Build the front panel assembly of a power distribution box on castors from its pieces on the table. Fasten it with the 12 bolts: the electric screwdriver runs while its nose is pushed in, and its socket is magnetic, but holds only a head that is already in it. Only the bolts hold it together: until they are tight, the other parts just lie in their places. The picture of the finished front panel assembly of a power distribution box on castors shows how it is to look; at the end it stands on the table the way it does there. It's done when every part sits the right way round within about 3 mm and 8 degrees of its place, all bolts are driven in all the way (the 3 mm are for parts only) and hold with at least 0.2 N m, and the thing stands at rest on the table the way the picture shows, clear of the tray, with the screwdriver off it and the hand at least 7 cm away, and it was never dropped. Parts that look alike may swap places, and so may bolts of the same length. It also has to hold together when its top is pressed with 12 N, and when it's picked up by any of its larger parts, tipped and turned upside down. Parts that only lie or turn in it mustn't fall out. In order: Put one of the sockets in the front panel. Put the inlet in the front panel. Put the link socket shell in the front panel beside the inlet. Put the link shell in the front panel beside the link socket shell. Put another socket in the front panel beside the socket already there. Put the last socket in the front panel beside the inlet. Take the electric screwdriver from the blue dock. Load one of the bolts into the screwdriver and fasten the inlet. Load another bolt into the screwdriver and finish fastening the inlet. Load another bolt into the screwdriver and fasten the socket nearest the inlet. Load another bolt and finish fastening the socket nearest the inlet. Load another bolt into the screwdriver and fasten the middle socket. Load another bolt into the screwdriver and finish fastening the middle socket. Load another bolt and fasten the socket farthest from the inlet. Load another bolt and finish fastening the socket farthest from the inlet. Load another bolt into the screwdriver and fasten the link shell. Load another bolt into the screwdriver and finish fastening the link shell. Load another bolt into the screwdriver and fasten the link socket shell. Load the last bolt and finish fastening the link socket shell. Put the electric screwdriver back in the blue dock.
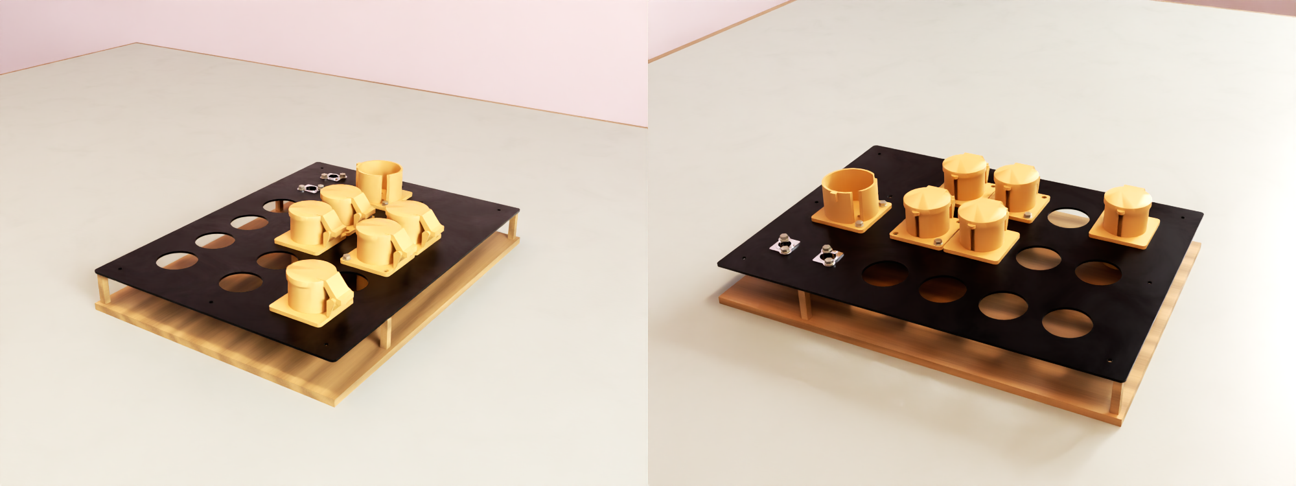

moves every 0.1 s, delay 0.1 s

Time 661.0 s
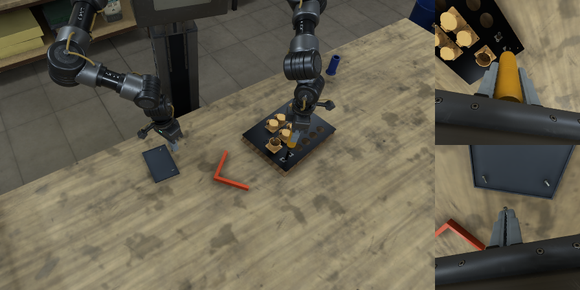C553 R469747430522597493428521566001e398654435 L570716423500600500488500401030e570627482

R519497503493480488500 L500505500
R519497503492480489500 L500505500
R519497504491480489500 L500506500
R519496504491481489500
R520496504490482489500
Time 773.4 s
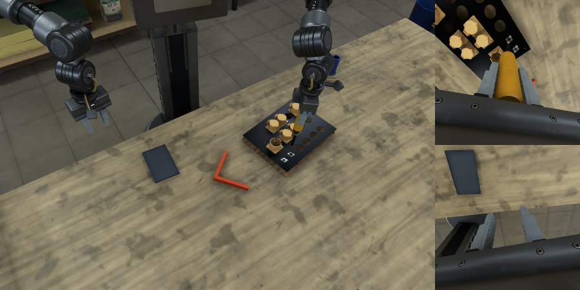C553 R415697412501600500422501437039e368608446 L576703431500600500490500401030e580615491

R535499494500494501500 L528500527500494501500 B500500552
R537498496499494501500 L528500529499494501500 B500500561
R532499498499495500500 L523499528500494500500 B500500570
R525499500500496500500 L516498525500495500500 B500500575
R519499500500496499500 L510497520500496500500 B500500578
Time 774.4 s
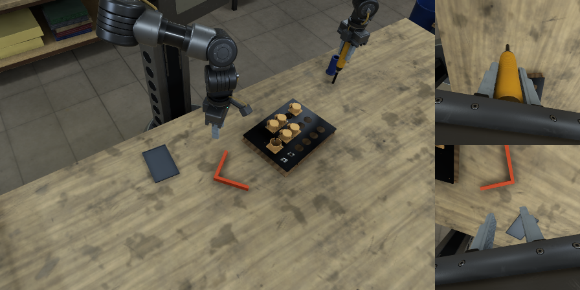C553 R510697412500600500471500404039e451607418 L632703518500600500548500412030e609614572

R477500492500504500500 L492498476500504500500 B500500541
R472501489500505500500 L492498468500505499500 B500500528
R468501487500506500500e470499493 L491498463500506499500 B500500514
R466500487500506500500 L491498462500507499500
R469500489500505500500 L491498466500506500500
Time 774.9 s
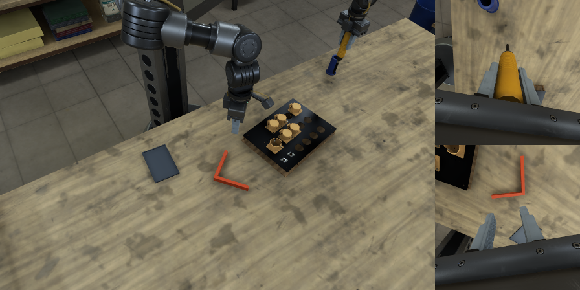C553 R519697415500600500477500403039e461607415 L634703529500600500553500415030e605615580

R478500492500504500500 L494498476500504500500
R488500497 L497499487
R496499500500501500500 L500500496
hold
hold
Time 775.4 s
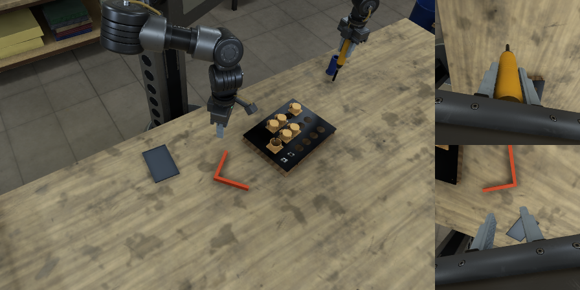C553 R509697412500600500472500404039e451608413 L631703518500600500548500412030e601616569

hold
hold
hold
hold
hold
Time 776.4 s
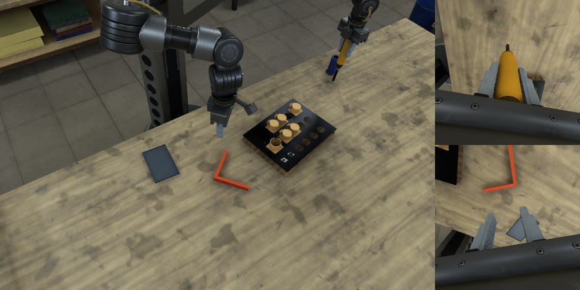C553 R509697412500600500472500404039e451608413 L631703518500600500548500412030e601616570

L509493531
L512491541
L513490549
L514489552501500499500
L515489553
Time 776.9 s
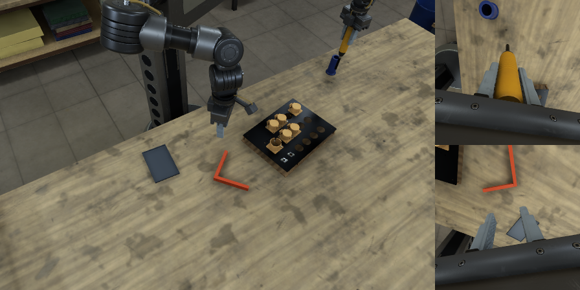C553 R510697412500600500472500404039e451608413 L637700537500600500548500412030e605613585

L514490547
L512493542e500493532
L508498529
L504503517
L501504506
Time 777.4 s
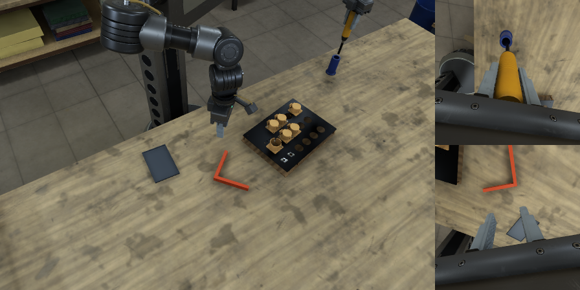C553 R509697412500600500472500404039e451608413 L643697556501600500548500412030e607610603

hold
L500500500
hold
hold
hold
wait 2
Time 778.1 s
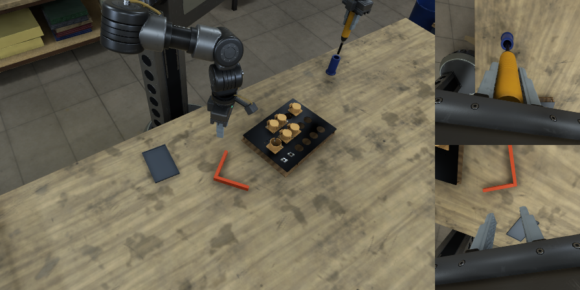C553 R510697412500600500472500404039e451608413 L644698557501600501548500412030e607611604

hold
L499502500
L499507501
L499512501
L499515501
L499519500
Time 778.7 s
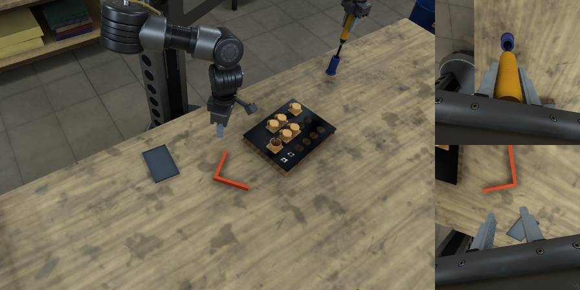C553 R510697412500600500472500404039e451608413 L643702557501600501548500412030e608613604

L499523500
L500527500
L500529500
L500527500e504522498
L500523500
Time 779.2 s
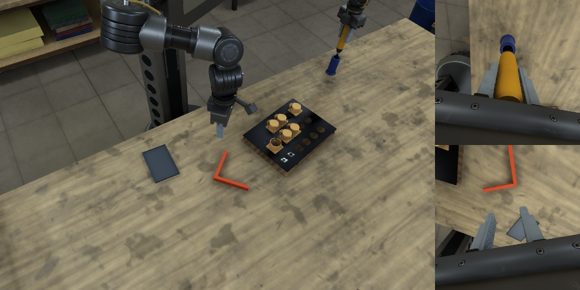C553 R510697412500600500472500404039e451608413 L643715558501600501548500412030e609620603

L500516500
L499510500
L499506500
L499505500
L500504500
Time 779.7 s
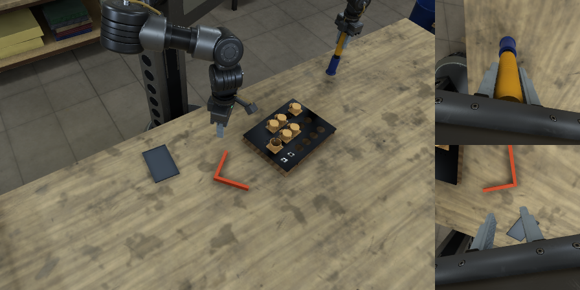C553 R509697412500600500472500404039e451608413 L643722558501600501548500412030e610627603

L500505500
hold
hold
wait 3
L499500500500500500526
hold
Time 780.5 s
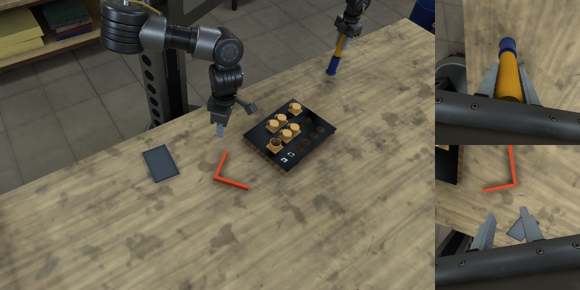C553 R509697412500600500472500404039e451608413 L644724558501600501548500412030e611628602

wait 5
L500500500
hold
hold
L500500500
hold
hold
L500498500
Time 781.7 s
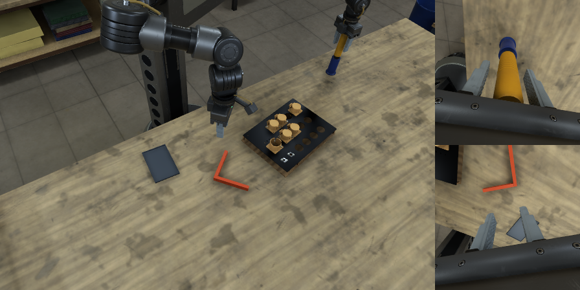C553 R509697412500600500472500404039e451608413 L643724557501600501548500412056e611628602

L500493500
L500485500
L500476500
L500468500
L499464500
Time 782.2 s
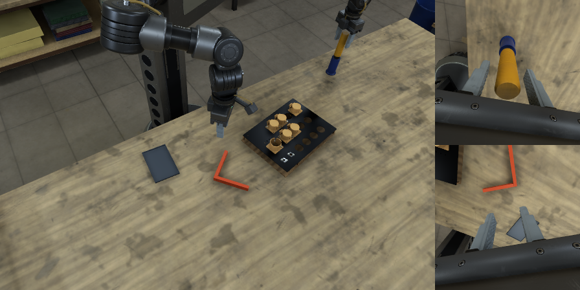C553 R510697412500600500472500404039e451608413 L644717557501600501548500412056e610625603

L499464500
L499464501
L500468501
L500476500
L500485500
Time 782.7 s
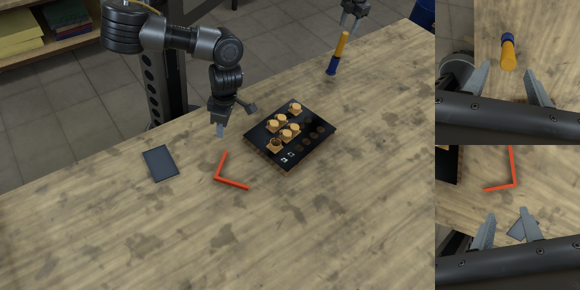C553 R509697412500600500472500404039e451608413 L643700558501600501548500412056e608615605

hold
hold
hold
L500500500
hold
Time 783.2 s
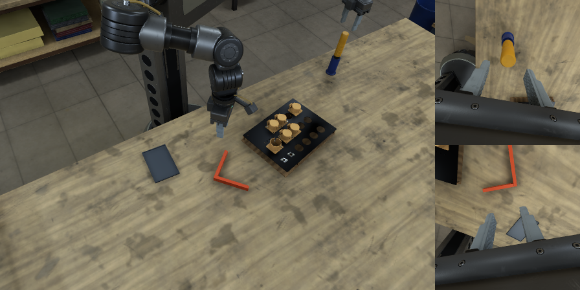C553 R509697412500600500472500404039e451608413 L643698558501600501548500412056e608613605

hold
hold
hold
hold
hold
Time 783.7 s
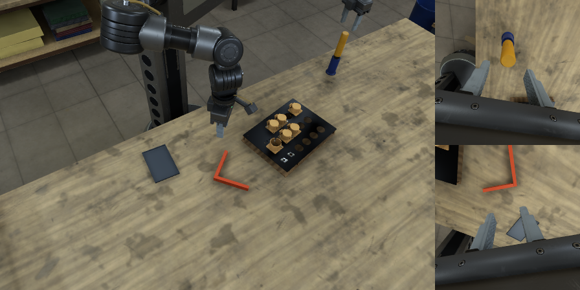C553 R509697412500600500472500404039e451608413 L643698558501600501548500412056e608613605

done
